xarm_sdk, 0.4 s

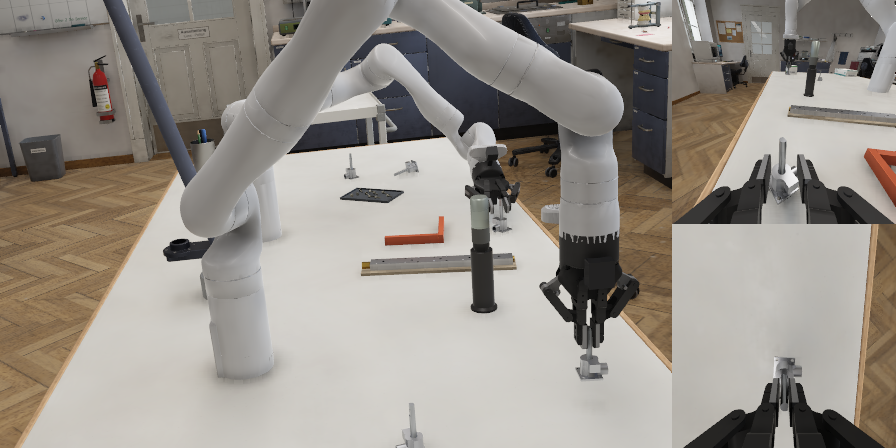R 555 -552 115, 0 0 -100, 100 -3 0, 9. L 614 222 52, -4 -96 -27, -100 4 4, 28. Camera 217 -1520 623, 1 95 -31, 99 -4 -10
right.set_servo_cartesian([555.0, -551.9, 114.9, -180.0, -0.1, 88.1])
right.set_gripper_position(91)
left.set_servo_cartesian([614.3, 222.2, 51.9, 171.8, -74.4, -84.1])
left.set_gripper_position(281)

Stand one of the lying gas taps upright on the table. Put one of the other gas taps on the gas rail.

right.set_servo_cartesian([586.1, -493.7, 116.8, -180.0, 0.1, 78.8])
right.set_gripper_position(1)
left.set_servo_cartesian([604.0, 260.3, 73.3, 174.7, -68.5, -87.3])
